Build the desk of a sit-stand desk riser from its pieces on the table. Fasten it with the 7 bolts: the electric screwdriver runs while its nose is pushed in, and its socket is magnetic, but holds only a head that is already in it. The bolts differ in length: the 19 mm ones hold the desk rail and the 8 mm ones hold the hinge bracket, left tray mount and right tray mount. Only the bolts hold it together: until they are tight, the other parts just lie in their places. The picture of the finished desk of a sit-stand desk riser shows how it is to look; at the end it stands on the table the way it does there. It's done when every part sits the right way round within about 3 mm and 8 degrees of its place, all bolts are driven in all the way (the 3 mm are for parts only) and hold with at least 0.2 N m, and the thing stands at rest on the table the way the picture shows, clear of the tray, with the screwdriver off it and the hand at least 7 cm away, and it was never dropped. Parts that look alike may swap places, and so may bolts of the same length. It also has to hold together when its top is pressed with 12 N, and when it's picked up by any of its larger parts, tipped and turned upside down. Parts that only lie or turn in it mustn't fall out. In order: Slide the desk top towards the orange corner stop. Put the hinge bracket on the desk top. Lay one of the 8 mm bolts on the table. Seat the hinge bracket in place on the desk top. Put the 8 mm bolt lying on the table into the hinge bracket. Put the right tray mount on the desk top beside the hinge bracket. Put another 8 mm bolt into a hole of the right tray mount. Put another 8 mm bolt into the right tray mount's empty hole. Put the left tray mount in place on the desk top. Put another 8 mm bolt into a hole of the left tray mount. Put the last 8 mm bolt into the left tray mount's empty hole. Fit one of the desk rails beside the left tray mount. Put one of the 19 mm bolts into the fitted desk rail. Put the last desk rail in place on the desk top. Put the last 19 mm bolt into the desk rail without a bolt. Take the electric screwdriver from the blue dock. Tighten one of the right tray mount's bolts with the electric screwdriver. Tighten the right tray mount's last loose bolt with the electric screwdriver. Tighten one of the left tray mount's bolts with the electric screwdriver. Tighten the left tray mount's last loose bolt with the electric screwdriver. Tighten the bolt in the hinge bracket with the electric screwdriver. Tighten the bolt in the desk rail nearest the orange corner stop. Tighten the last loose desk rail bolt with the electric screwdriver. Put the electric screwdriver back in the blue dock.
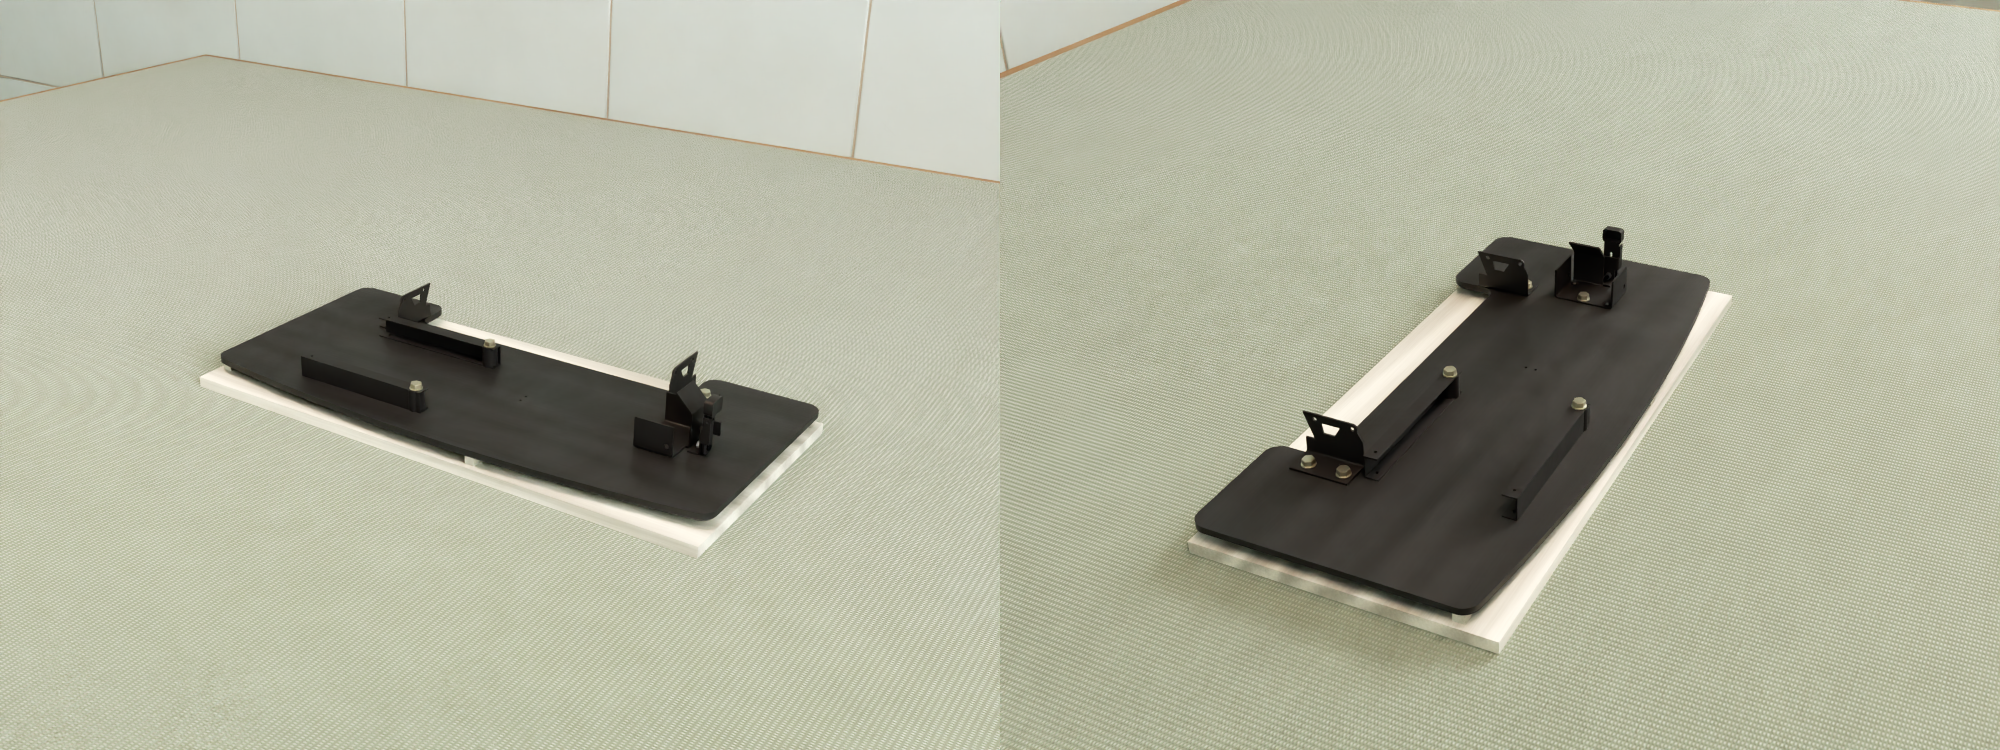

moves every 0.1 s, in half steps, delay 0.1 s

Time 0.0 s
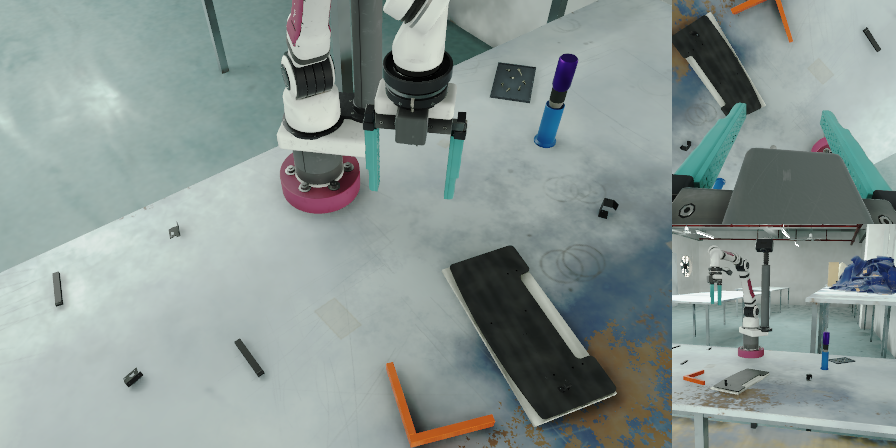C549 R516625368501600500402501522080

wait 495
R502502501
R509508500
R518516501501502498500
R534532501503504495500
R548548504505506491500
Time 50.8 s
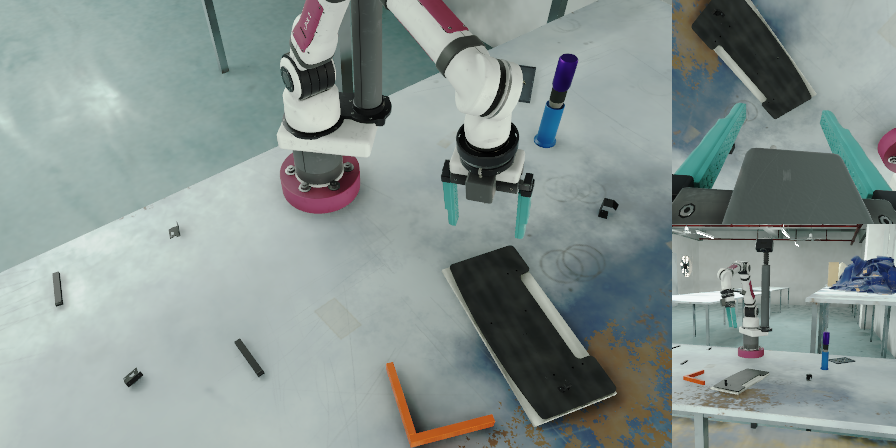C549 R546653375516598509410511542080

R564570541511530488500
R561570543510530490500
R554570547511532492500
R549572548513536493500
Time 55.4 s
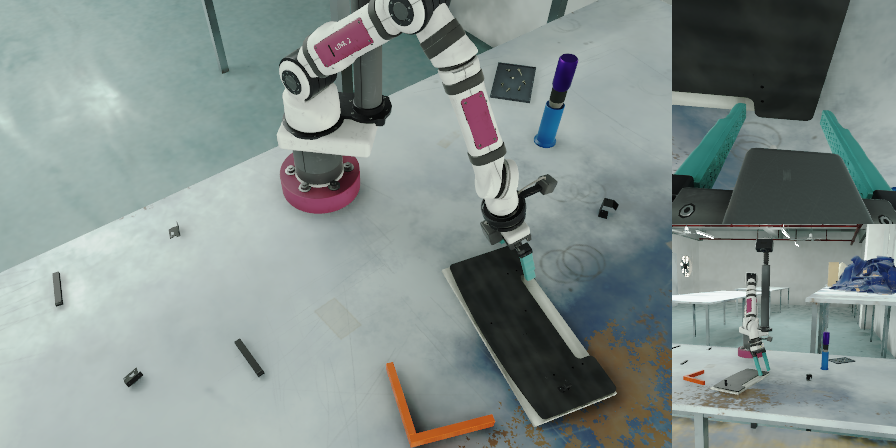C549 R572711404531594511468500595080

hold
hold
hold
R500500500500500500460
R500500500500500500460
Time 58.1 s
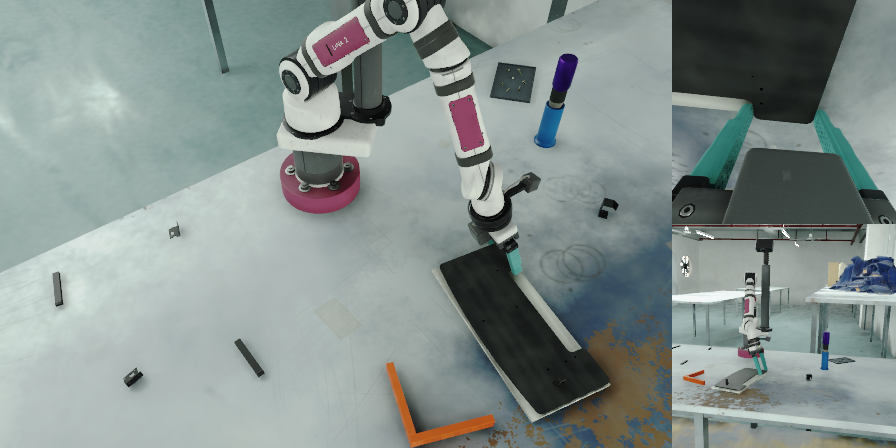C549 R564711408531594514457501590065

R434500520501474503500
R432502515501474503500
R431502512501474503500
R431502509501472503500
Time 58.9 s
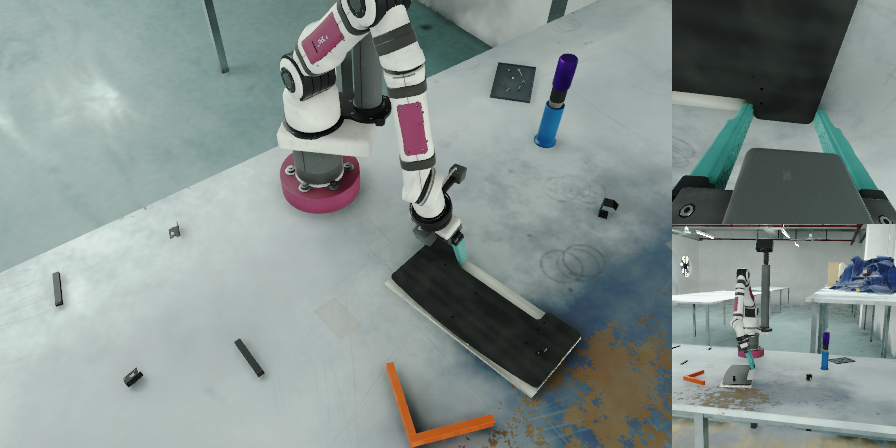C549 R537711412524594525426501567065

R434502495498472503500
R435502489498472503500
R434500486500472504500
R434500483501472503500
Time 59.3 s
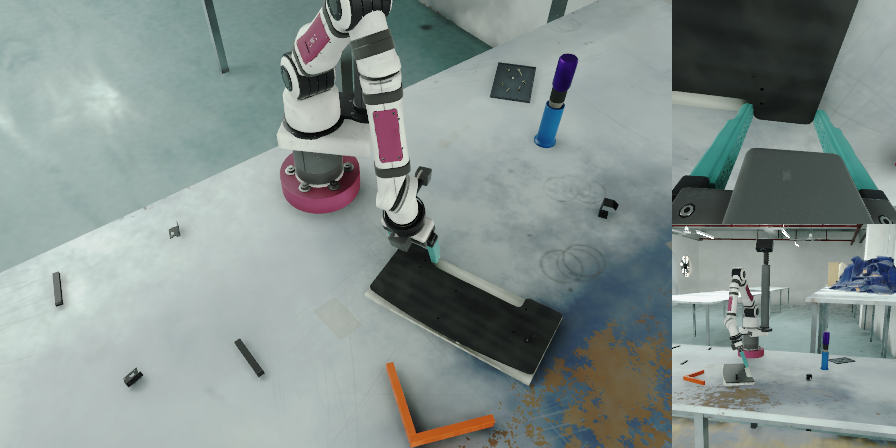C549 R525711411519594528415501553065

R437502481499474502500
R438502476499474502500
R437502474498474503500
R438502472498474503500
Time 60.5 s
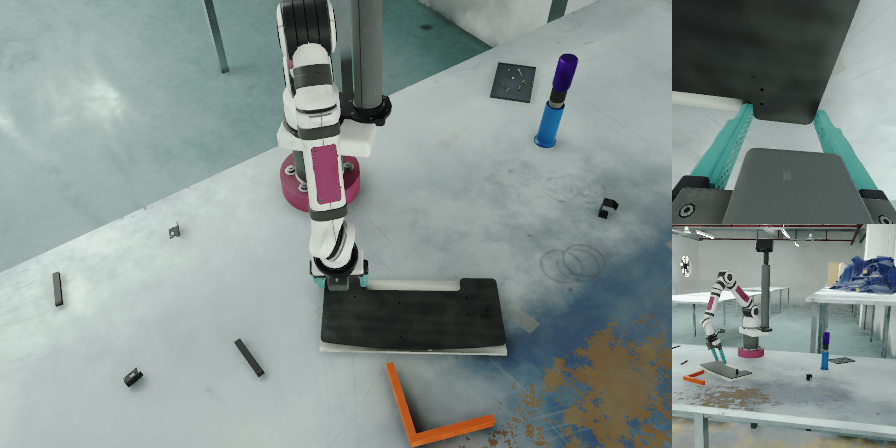C549 R490711393501594535400501501065

hold
hold
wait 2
R500502500500500500514
R500502500500500500513
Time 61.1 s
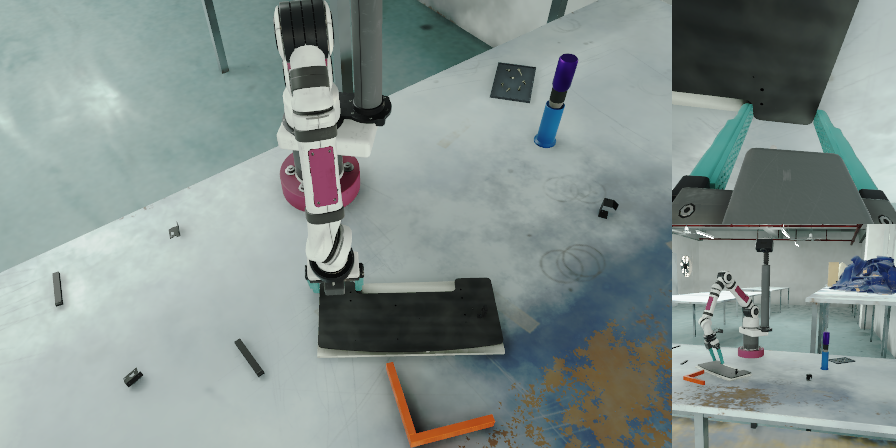C549 R489711392500594534400501498065

hold
hold
hold
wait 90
R501490498
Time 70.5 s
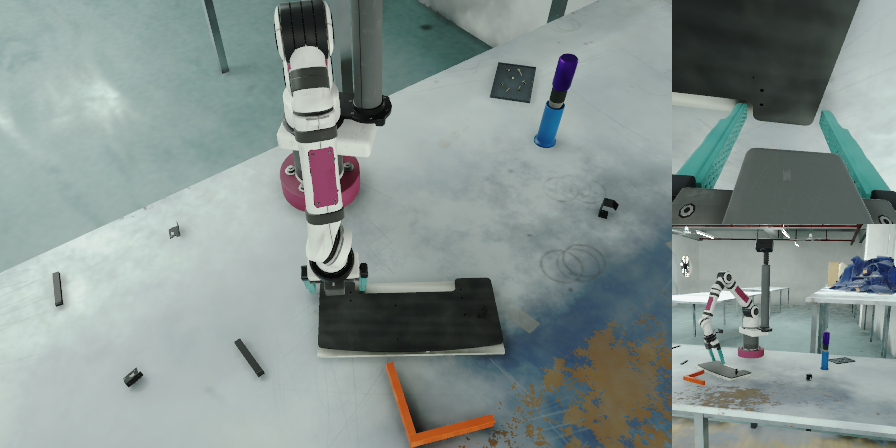C549 R489712392500594534400501498078

R502478492
R511466481499494497500
R524458470498486495494
R541466464499476490500
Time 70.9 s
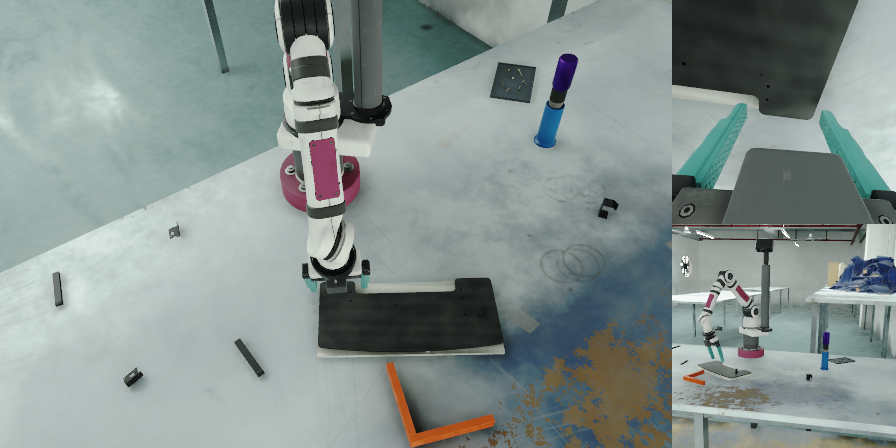C549 R491705388500594533400502493078

R558482462498466487500
R571494464495458484500
R579496466495456481500
R583496471496454479500
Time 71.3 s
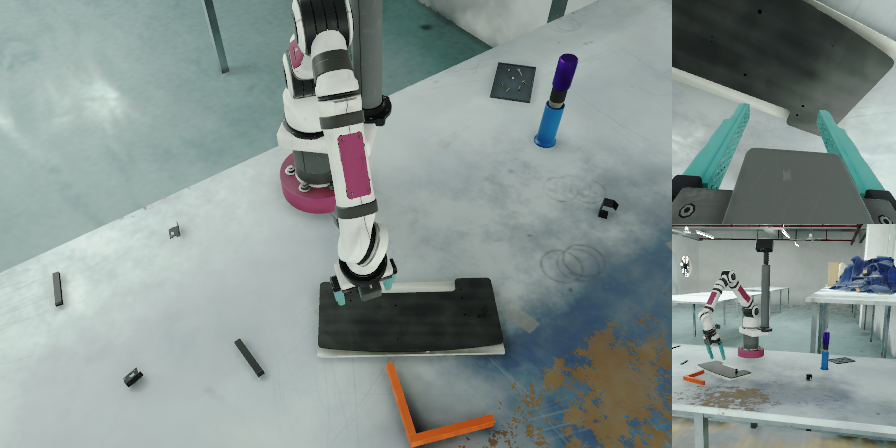C549 R505702380501595531407512466072

R585496472496454479493
R589498477496454479500
R597498483497454477500
R600496490497452477500
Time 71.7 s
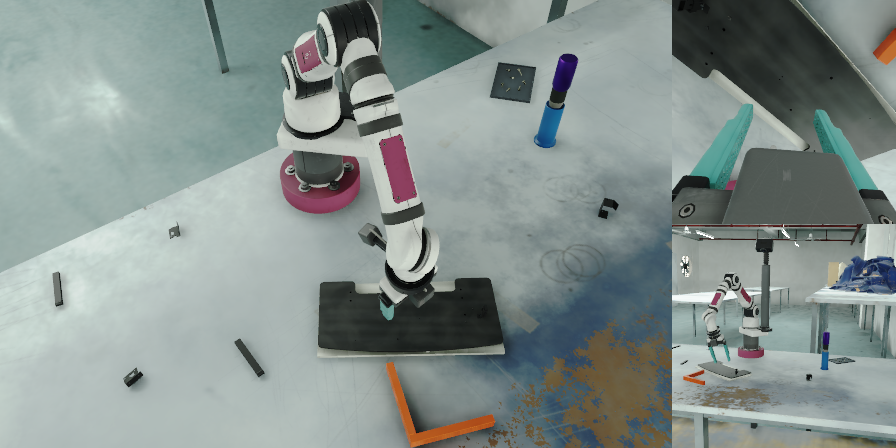C549 R524702376504595529425522437065

R601496492497452477494
R601496500497454477500
R603496505495454476500
R602494511495452476500
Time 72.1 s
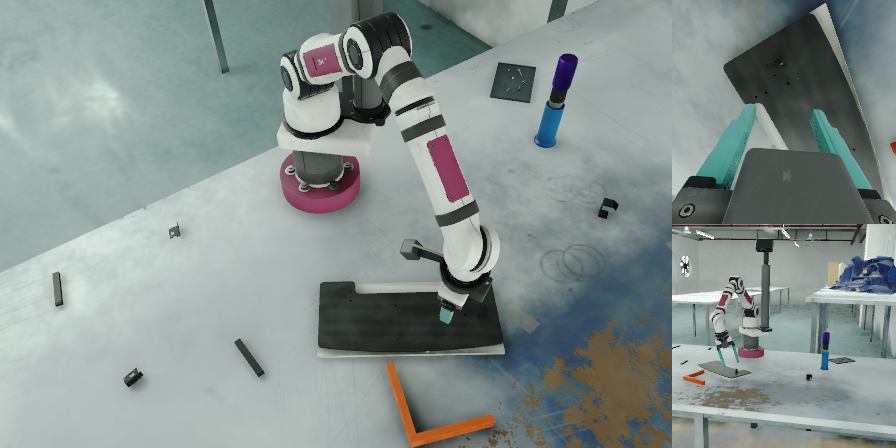C549 R542700375507595529451529418059

R601494516497452477500
R602494523497452477500
R603496528496452475494
R602496535496452475500
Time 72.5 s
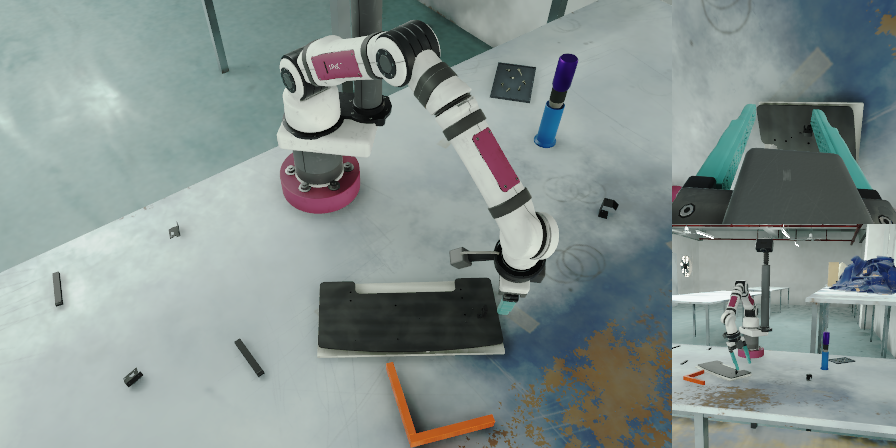C549 R563699379511595530486531406059

R599496540498452476500
R597496548498450476500
R593496555499450474494
R592496561497452473500
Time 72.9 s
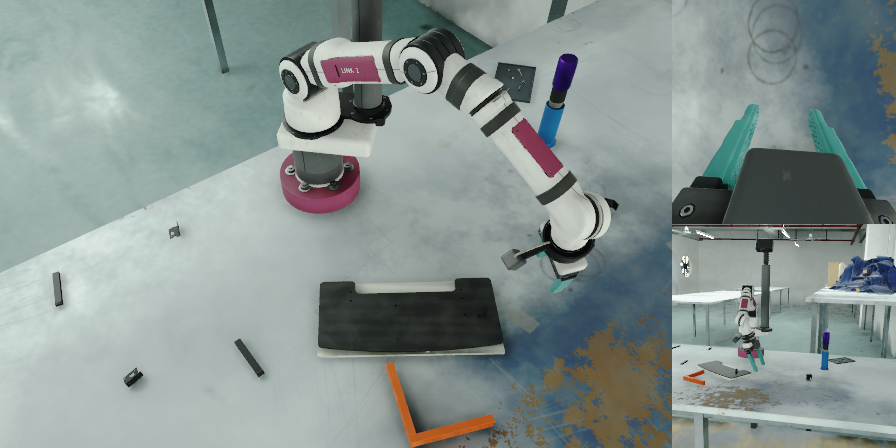C549 R586698389516593533530528409047

R590496564497452473500
R587494570499450474500
R585494573499450474494
R580496577500452472500
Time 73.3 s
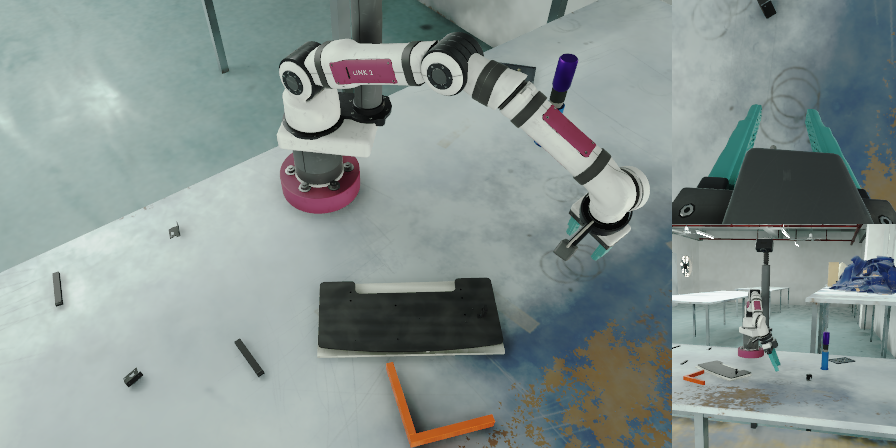C549 R602696402518591537560520422042

R575496583500452472500
R568504584499454474500
R556516580499460477500
R541520562501470482500
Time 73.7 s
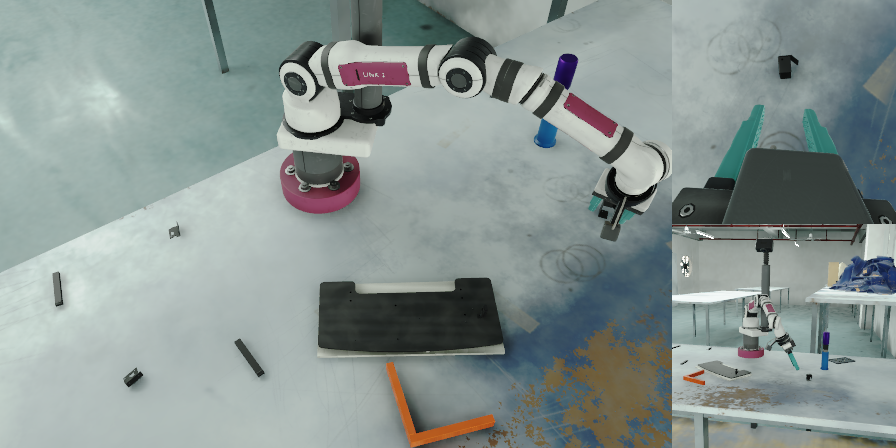C549 R616696419520588543585506447041

R528520541501480487500
R516514520
hold
R502500501501500498500
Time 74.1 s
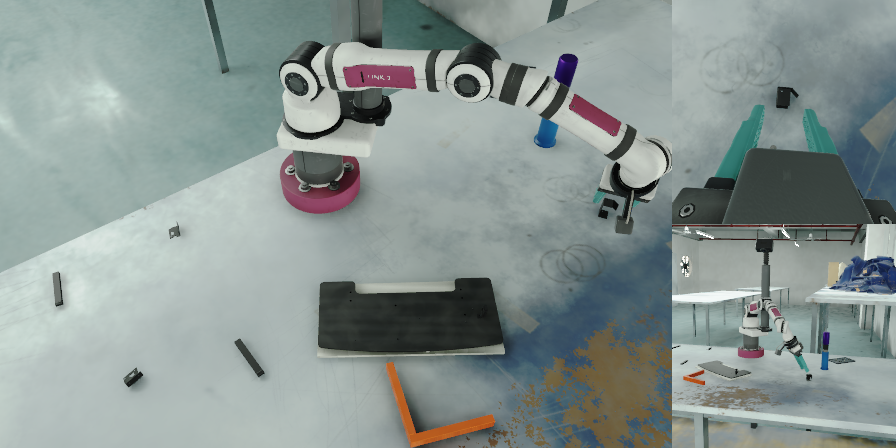C549 R621700426521586546591500458041

R500500500
hold
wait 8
R500502500
R501504503
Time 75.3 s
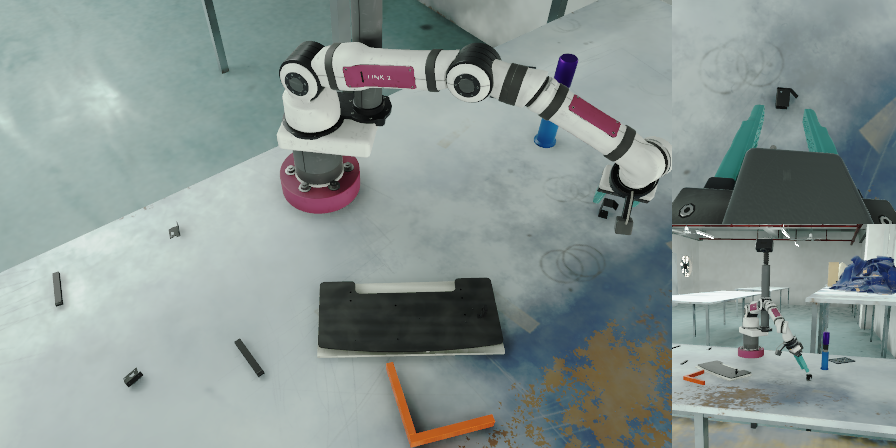C549 R621700426522586546591499458041

R502510505500500500493
R502516508
R504520509
R506522510500500500493
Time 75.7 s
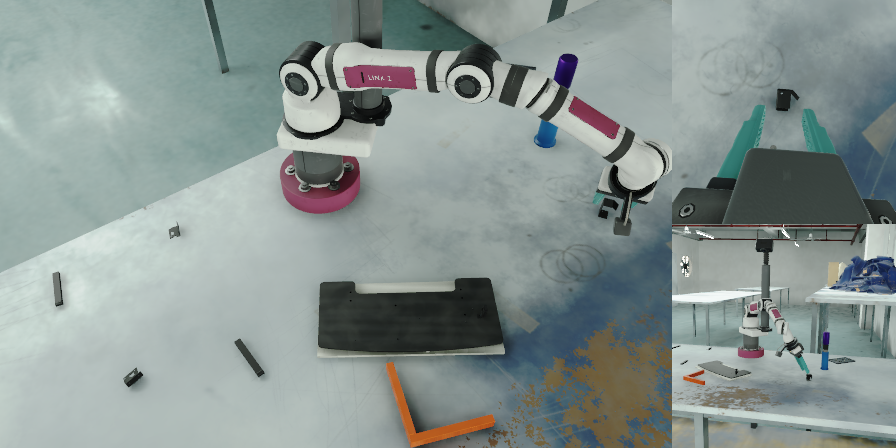C549 R621702428522586546591500458034

R505522512
R503518511
R502512508
R502508505
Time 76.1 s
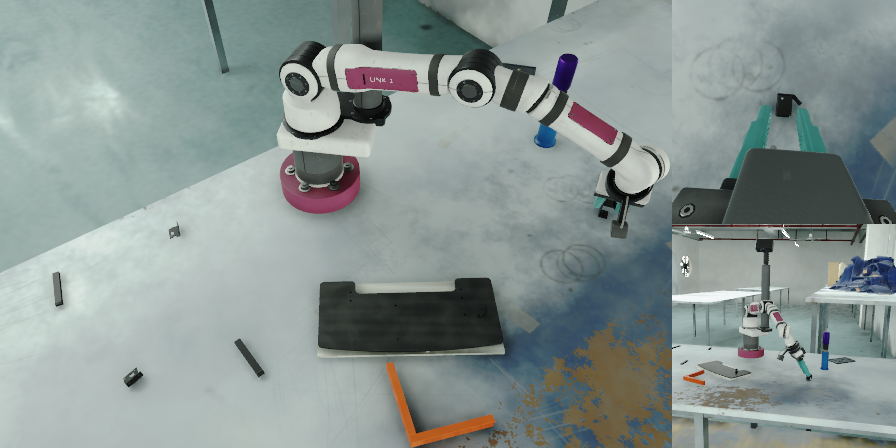C549 R622706430522586546591500458027

R501506503
hold
hold
R500500500500500500493
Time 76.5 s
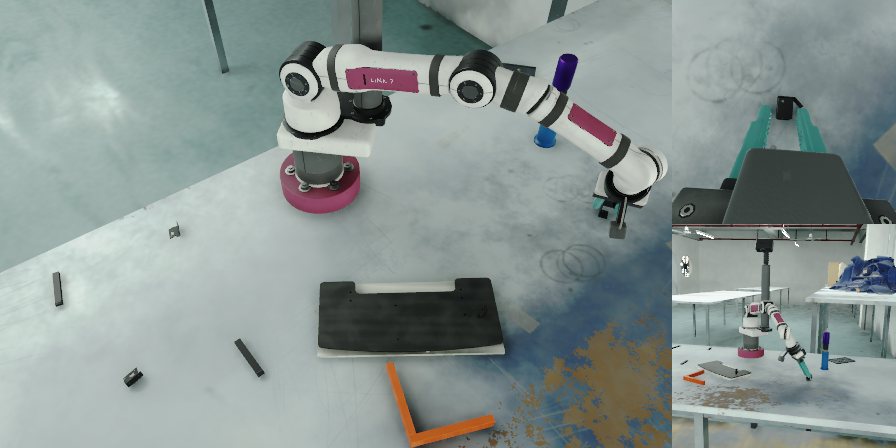C549 R622707431522586546591500458027

hold
hold
R500500500500500500493
hold
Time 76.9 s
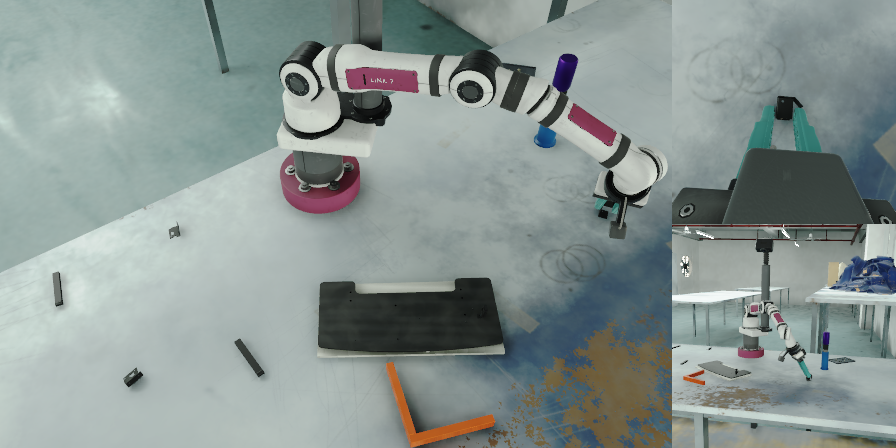C549 R622707431522586546591500458020

R500500500500500500493
hold
hold
R500500500500500500504
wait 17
R500496500
R498486499500502500500
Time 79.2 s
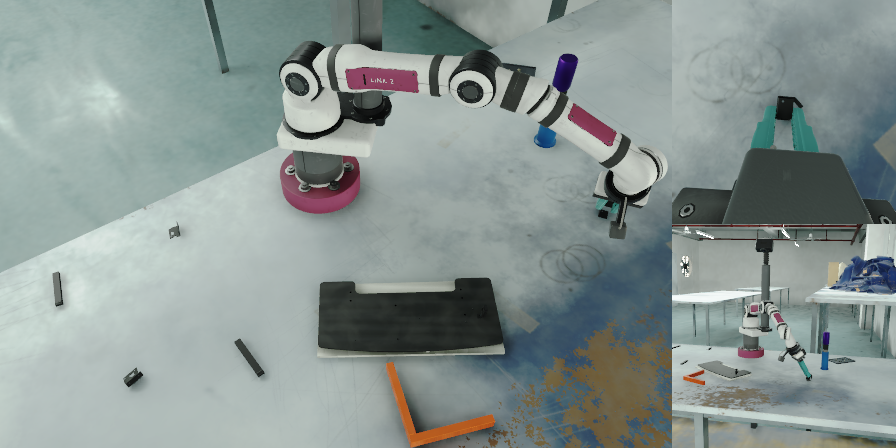C549 R622707431522586546591500458016

R498474499502504501500
R496460500509512505500
R494456503516522509500
R490468506527534513500
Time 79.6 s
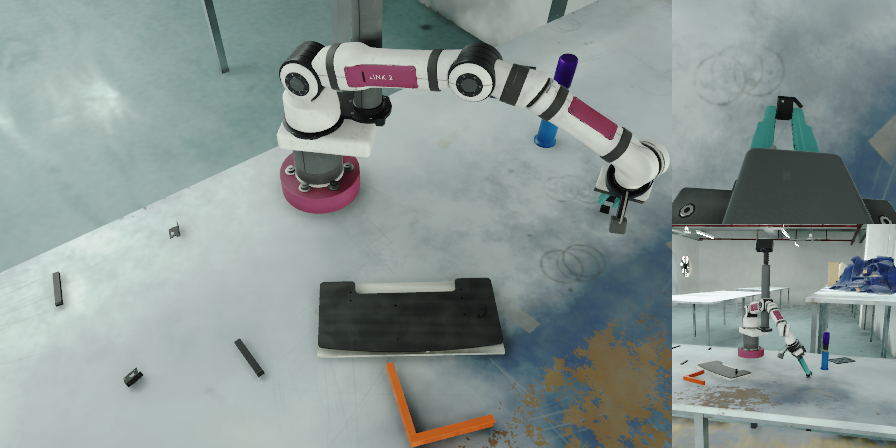C549 R622702430523585547589502454016

R488484505534546517500
R485492503541554521500
R487490499545558523500
R487488495545560526500
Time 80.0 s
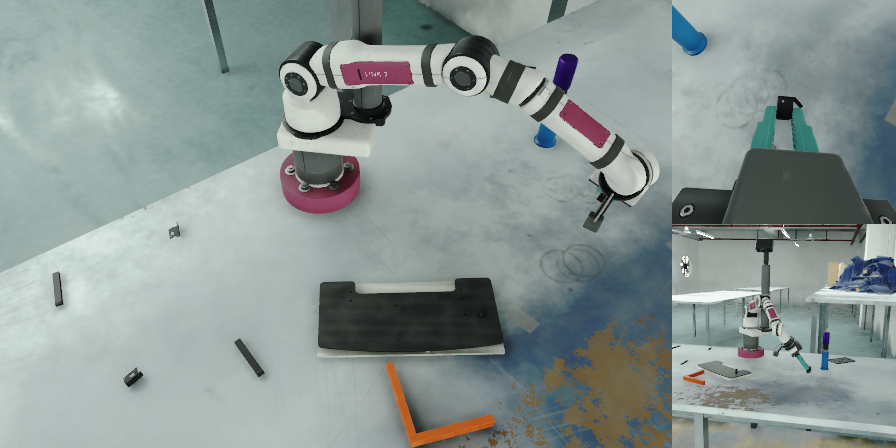C549 R619698431532574559565528429016

R489488491545558526500
R489488487545558526500
R489488482545558526500
R489488478547558526500
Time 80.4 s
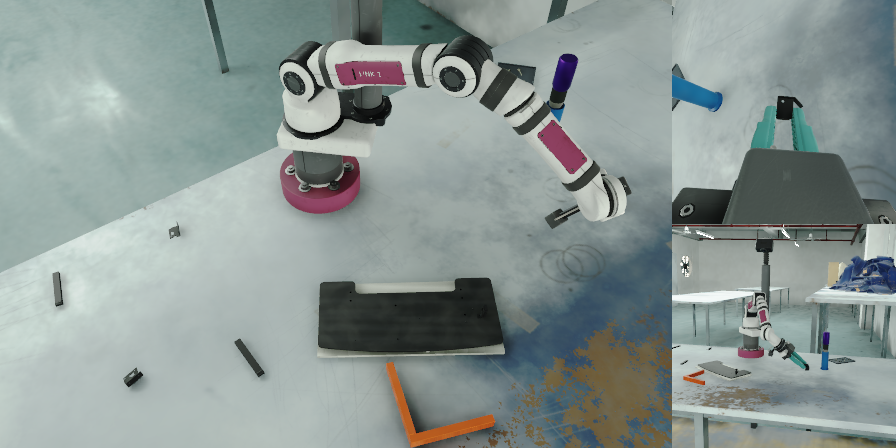C549 R617696429544562564529558424016

R490486474547558526500
R490488469550558526500
R488490464550558526500
R486494460550556526500
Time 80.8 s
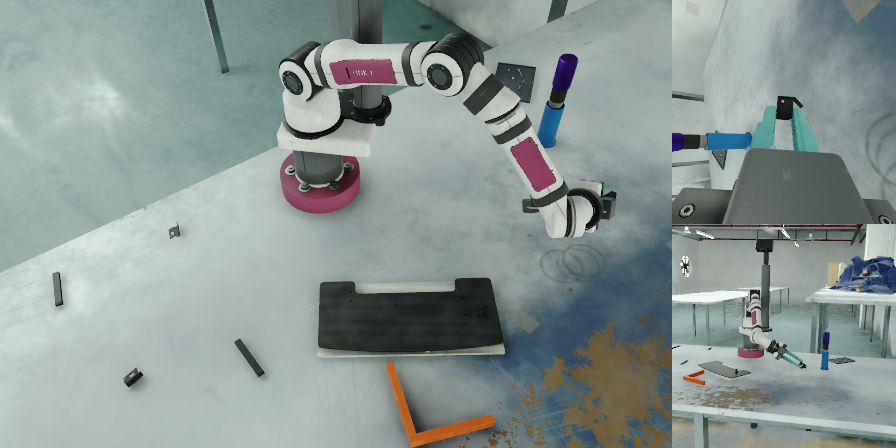C549 R614693423561550561487583446016

R482496458551556524500
R480496454553558523500
R476498452553558523500
R473502450553556523500
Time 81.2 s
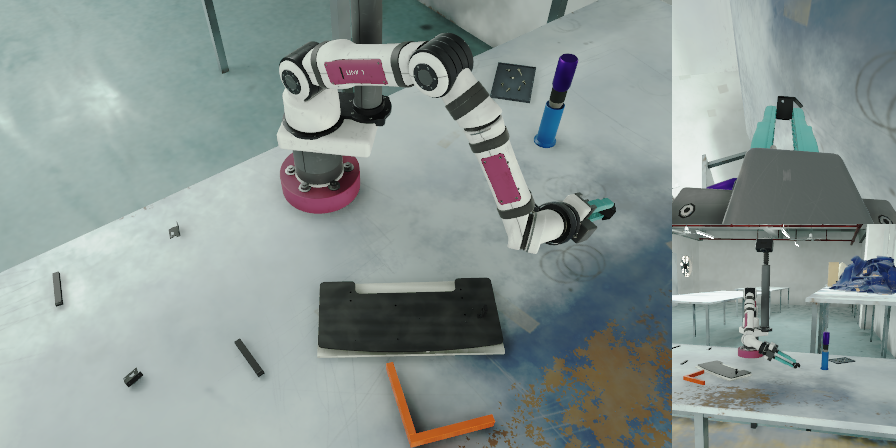C549 R609693413578540547455589499016

R468504450553556520500
R463508447553558520500
R460512445554558519500
R453514446555560517500
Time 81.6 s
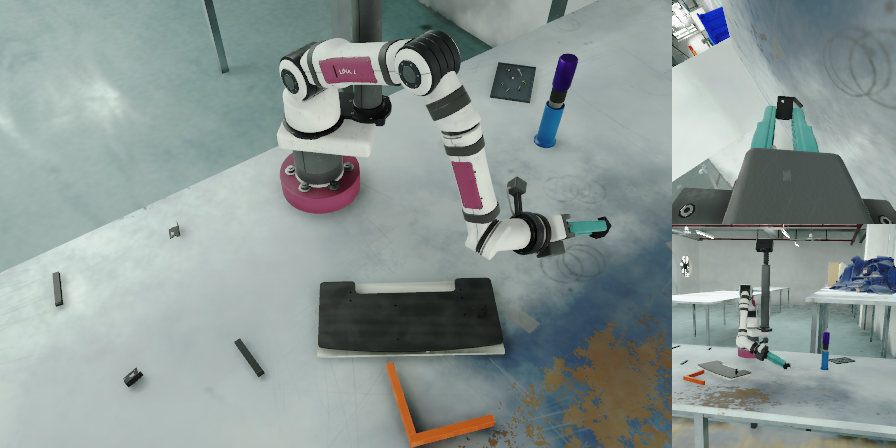C549 R602694402588538528453572551016

R445516446556560515500
R440518448556560515500
R436518450554560514500
R429522455553560512500
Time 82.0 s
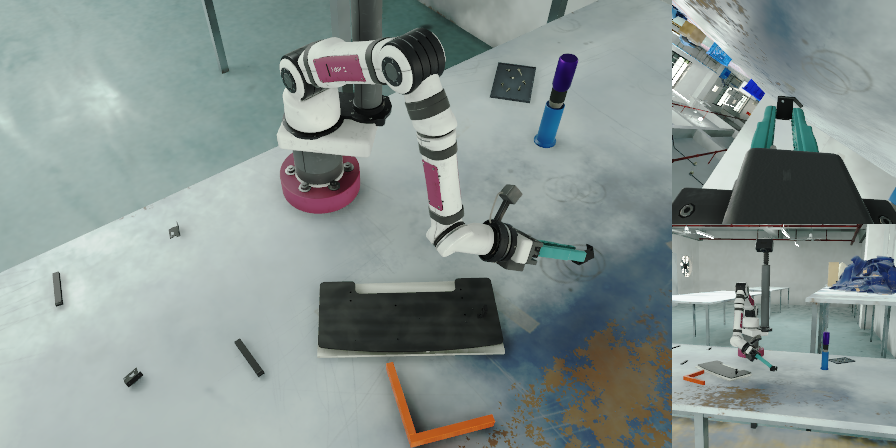C549 R590697392591541504478539590016

R428530464550558510500
R437542474542548507500
R449548480531538506500
R467542489519524504500
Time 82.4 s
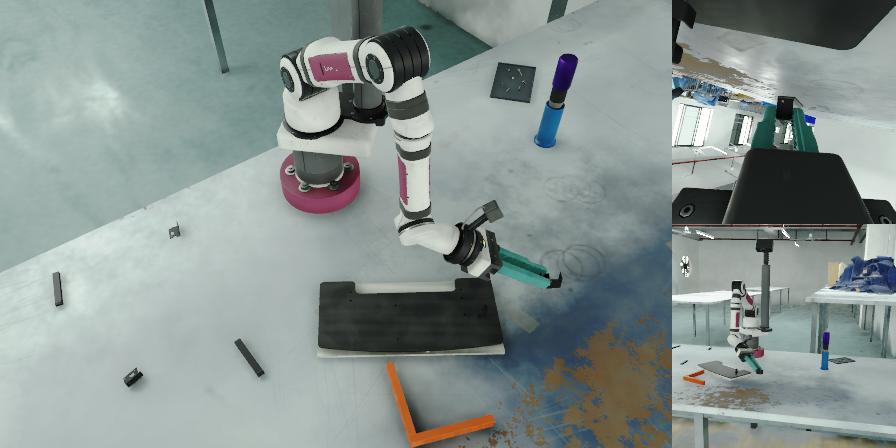C549 R577703386587547487510509599016

R484528496510512503500
R496512500
R500504500
hold
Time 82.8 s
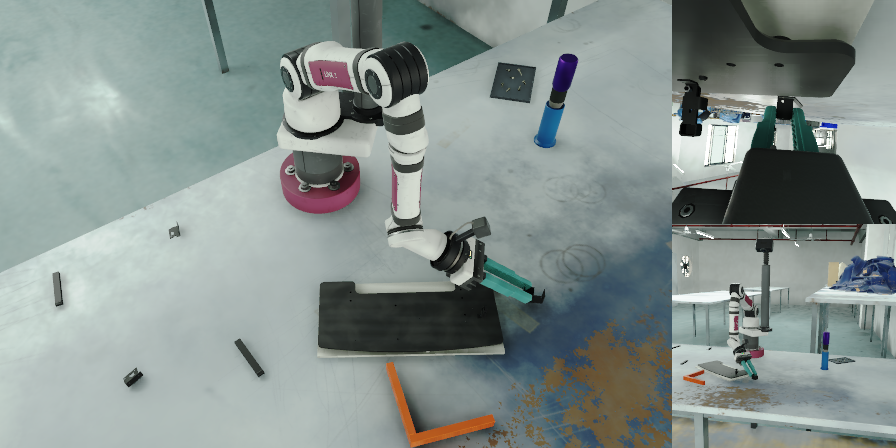C549 R573709384584550481522499598016

hold
hold
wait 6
R500500500500502500500
R499500502
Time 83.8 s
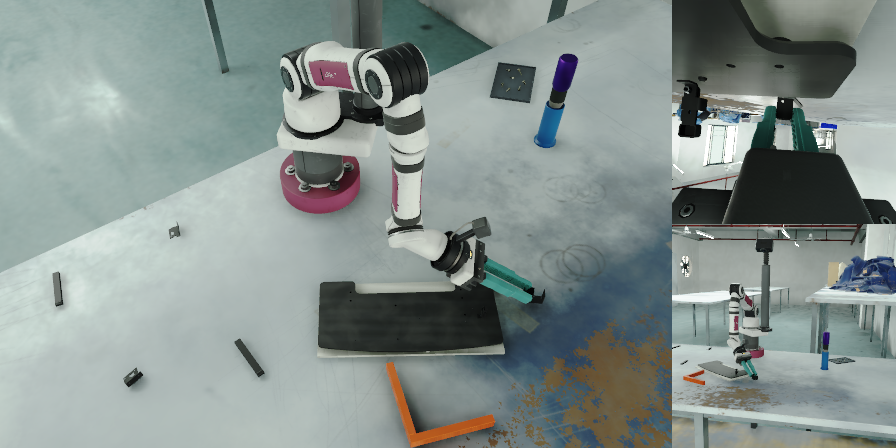C549 R573709384584550481522500598016

R499502502500502500500
R500502500500502500500
R500504500
hold
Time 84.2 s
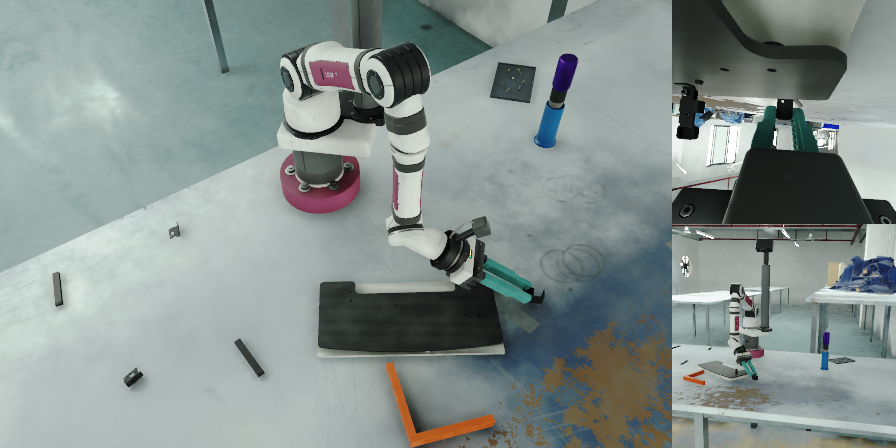C549 R573709385584551480523500597016

R500502500
R501502498
hold
R500502500
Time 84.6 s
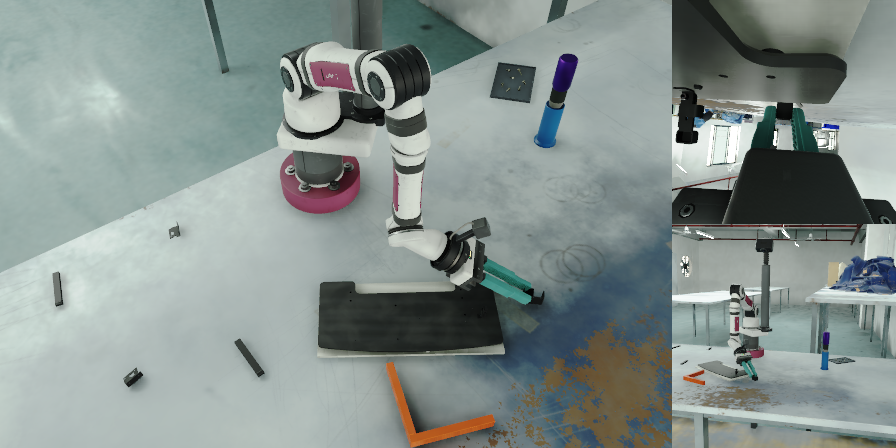C549 R573710384584550480523500597016

R500502500
R500504500
hold
R500500500
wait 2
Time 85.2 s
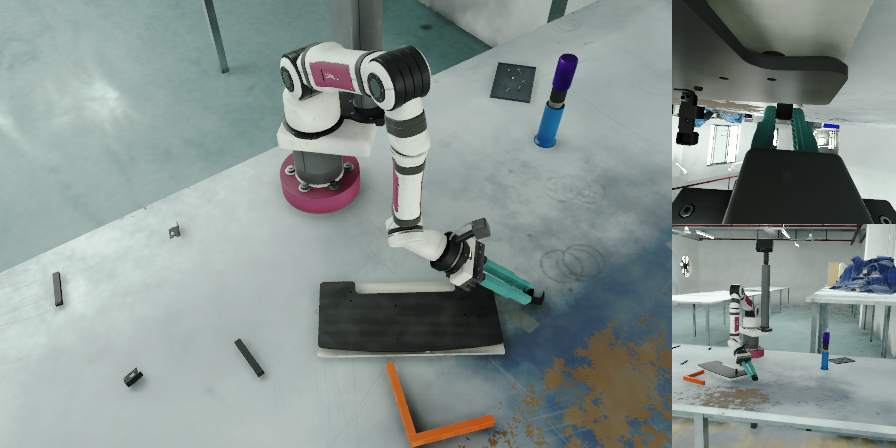C549 R573710384584550480523500597016

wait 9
R500500500500500500515
R500500500500500500513
hold
hold
hold
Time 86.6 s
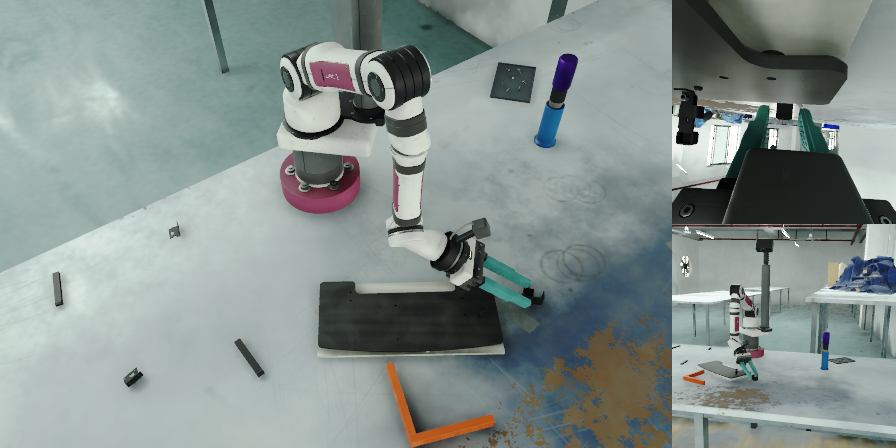C549 R573710384584550480523500597030

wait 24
R496494503
R487486507
R486474520503494499500
R490466538507486499500
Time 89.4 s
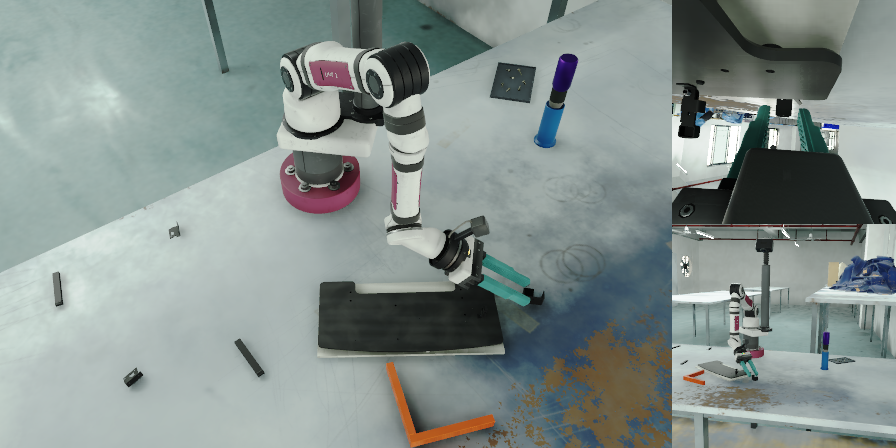C549 R572709385584550480523500597029

R506470563513474498500
R524482584518464496507
R530492602522458498500
R524498612521452503500
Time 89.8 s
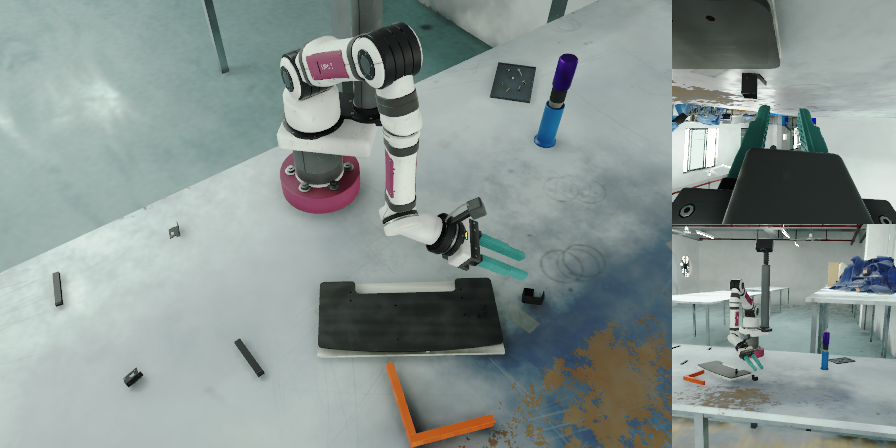C549 R573703397586550498508492599029

R512500613521450507500
R502500611522450510500
R489500606520450514500
R478500600516450516500
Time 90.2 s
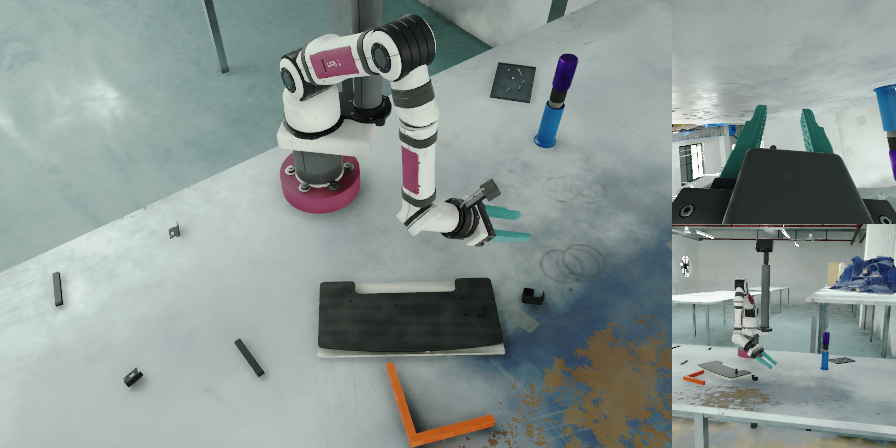C549 R576702422577552537472475593036

R466500589513452521500
R456502578510452524500
R448502567506452526500
R444502555503454527507
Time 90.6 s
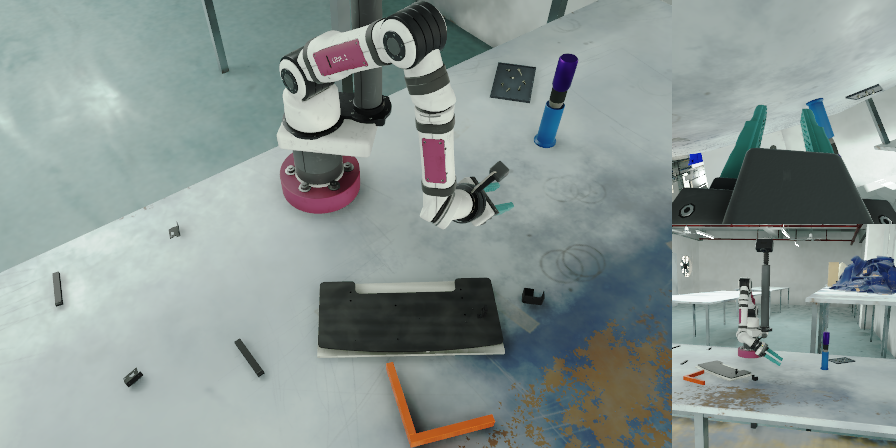C549 R568702440552558563449462577036

R440504542499456530500
R438502529494456531500
R437502515490456531500
R436500503487458532500
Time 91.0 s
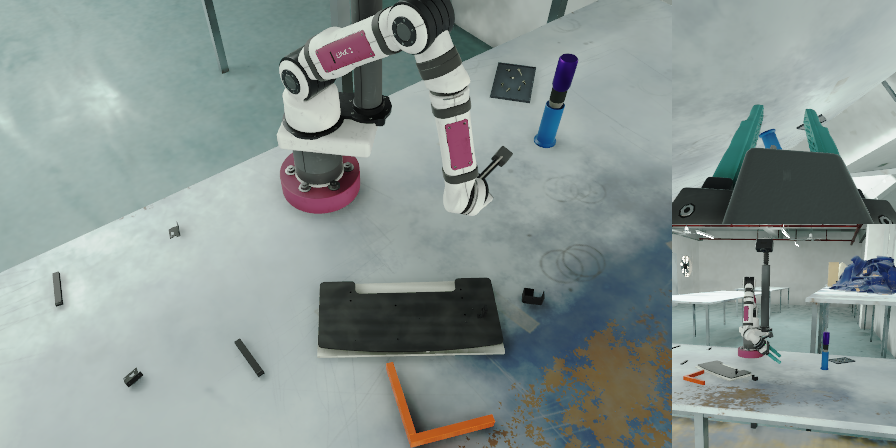C549 R556702447518566573437451560043

R440500489482460531500
R443502479477462528500
R448504466474462526500
R457504455469464526508
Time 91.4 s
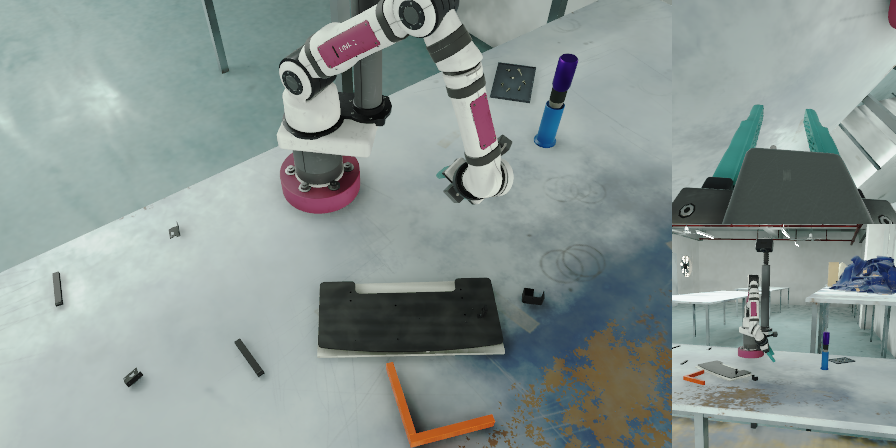C549 R545702446488575565433446550043

R465504444466466524500
R474504437463466521500
R487502429461466517500
R498500423458466513500
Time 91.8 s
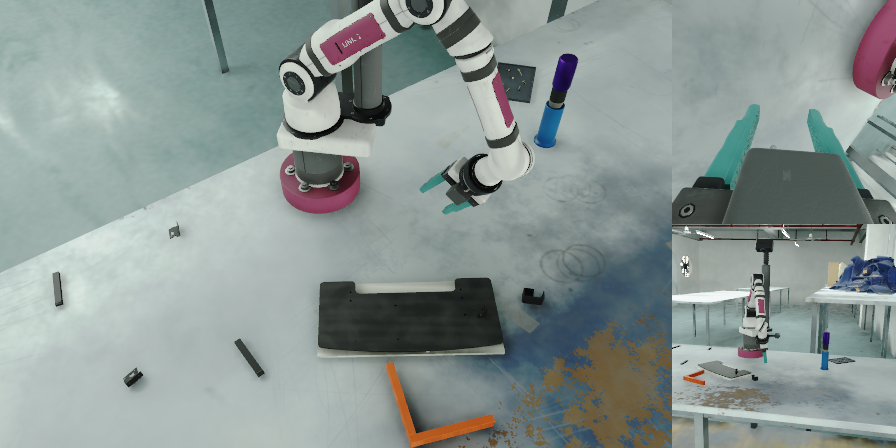C549 R537703433460584537430446546051

R510500416456468509500
R523500414455470507500
R537500413452470503500
R549498413453470499507
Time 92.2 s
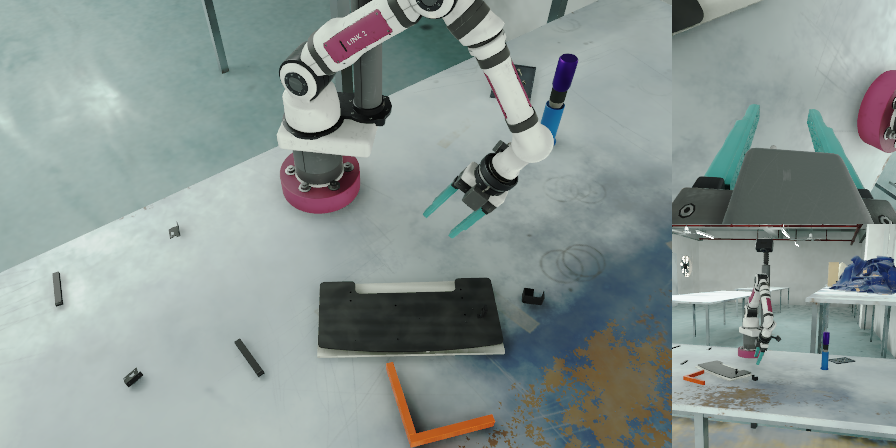C549 R538703418450587506424453545051

R563496416452468491500
R573496424454468488500
R587496432453468485500
R599496439453470481500
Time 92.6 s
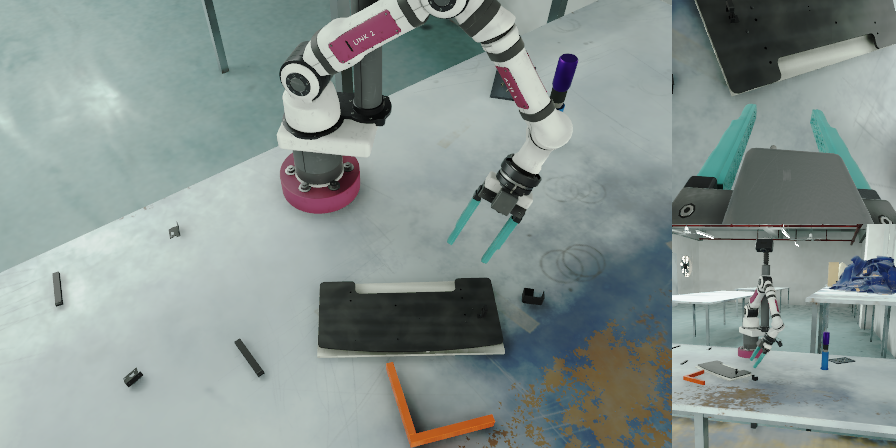C549 R550702401456584468414470541058

R599502450459472479500
R592512460465474480500
R570518473473478483500
R550520485483484486500
